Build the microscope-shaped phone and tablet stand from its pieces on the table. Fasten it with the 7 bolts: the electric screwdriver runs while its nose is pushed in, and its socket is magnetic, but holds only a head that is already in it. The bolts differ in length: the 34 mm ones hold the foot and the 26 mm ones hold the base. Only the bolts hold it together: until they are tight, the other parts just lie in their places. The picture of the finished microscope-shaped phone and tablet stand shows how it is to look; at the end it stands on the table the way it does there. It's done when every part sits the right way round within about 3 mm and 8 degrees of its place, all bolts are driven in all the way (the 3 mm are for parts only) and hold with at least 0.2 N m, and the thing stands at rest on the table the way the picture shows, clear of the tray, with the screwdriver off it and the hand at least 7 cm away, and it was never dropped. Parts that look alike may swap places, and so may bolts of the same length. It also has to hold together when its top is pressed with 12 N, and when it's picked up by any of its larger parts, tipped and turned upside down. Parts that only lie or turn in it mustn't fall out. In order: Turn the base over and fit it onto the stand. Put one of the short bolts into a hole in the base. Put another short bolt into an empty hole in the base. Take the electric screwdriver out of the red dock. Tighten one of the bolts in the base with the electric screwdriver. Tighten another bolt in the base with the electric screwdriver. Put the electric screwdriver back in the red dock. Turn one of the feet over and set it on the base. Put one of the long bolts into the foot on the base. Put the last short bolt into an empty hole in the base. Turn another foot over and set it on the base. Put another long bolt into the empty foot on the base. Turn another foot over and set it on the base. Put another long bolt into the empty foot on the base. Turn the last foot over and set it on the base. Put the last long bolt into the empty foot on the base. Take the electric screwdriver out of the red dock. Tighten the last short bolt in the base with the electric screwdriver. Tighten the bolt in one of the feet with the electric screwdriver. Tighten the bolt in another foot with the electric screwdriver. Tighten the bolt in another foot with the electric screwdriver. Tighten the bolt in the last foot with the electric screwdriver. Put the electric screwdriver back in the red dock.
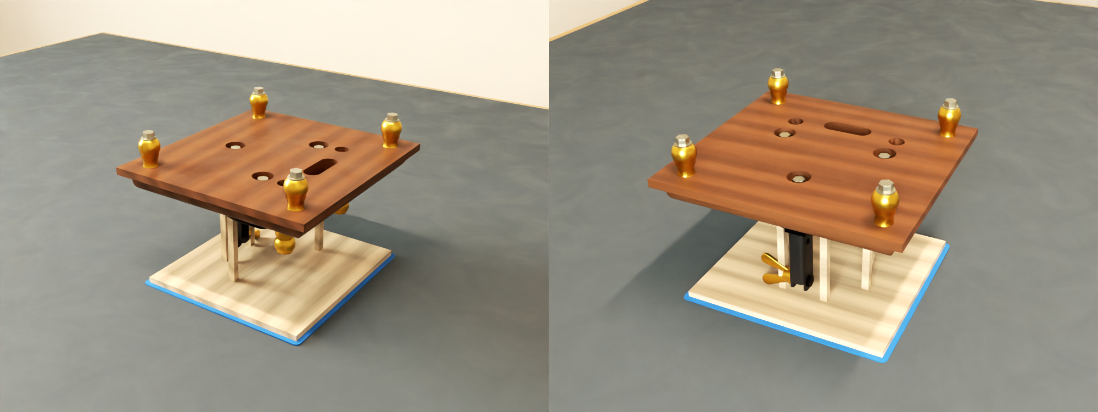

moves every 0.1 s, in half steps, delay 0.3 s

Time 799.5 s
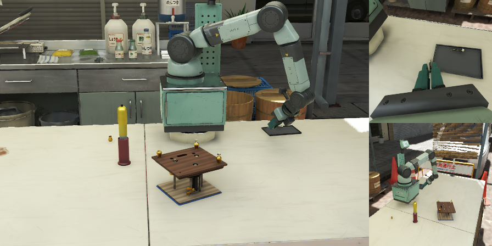C519 R594666709465573559584497554011e583549681

R451474415490490490500
R448470416490490490500
R449470419490492492500e462458486
R445468417490492492500
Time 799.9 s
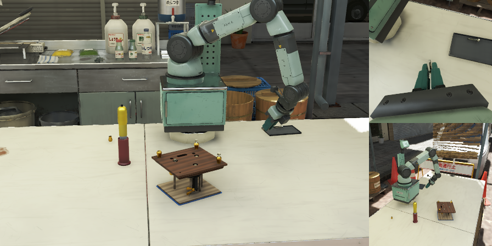C519 R585661691467580551579494561011e576540675

R444466416491492491500
R441466417491490491500
R441468417490490490500
R440470419489492491500
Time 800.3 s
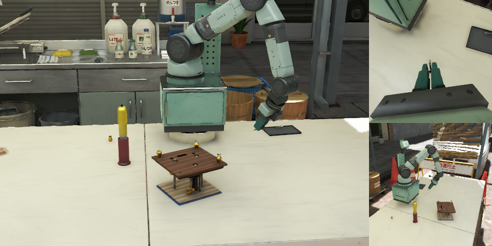C519 R574654673470585543575493566011e567531670

R440470423490492492500
R438468422491492491500
R439468425491492491500
R433468424491492491500
